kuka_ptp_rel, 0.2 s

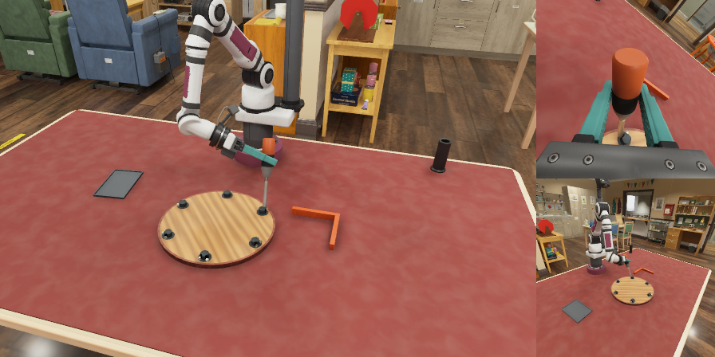R joints 18 38 126 30 86 -37, 256 115 140, -18 88 -44, 85 36 39, 34. Camera 1225 368 724, -81 -22 -54, -27 96 1

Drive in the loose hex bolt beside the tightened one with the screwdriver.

PTP_REL {A1 -0.12, A2 -0.63, A3 0.37, A4 -0.02, A5 0.16, A6 0.18}
GRIP(24.6)
